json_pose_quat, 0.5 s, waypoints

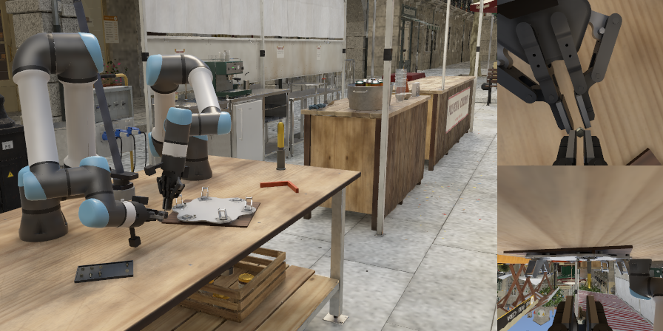R 428 -273 79, 0 95 -30, -100 0 0, 12. L 431 -236 111, -7 -21 -97, -96 30 0, 6. Camera 1423 -1412 576, -49 84 -23, 86 50 -2
{"right": {"position": [0.428, -0.273, 0.079], "rotation": [0.418, -0.571, 0.568, 0.420], "gripper": 0.012}, "left": {"position": [0.431, -0.236, 0.111], "rotation": [0.091, 0.589, -0.800, 0.066], "gripper": 0.006}}

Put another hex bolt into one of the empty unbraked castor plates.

{"right": {"position": [0.442, -0.360, 0.082], "rotation": [0.351, -0.685, 0.571, 0.285]}, "left": {"position": [0.419, -0.212, 0.114], "rotation": [0.062, 0.760, -0.645, 0.050], "gripper": 0.000}}
